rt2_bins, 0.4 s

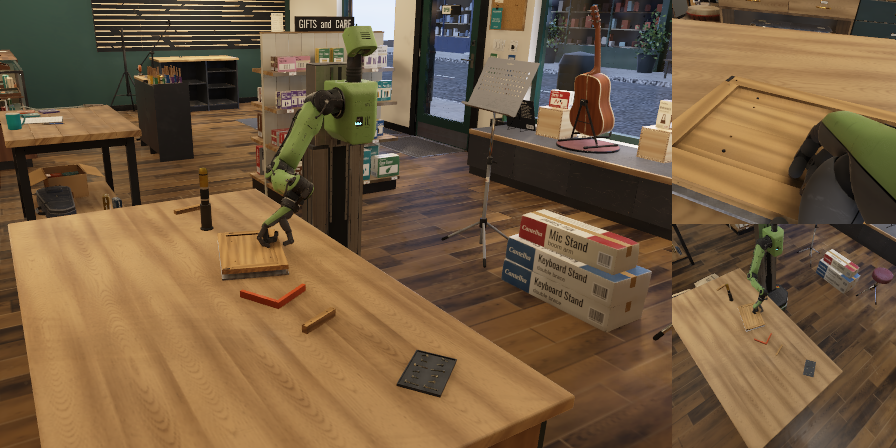R 525 -568 26, 44 -10 -89, -27 -96 -2, 25, tips 17 19 106, 16 75 108, 6 44 74, -10 41 65. Base. Camera 2135 -1277 750, -81 47 -34, 50 87 1

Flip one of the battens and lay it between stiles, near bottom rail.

0 128 128 142 125 128 126 188 128 128 128 128 128 128 128 128 128 128 128 128 128 128 128
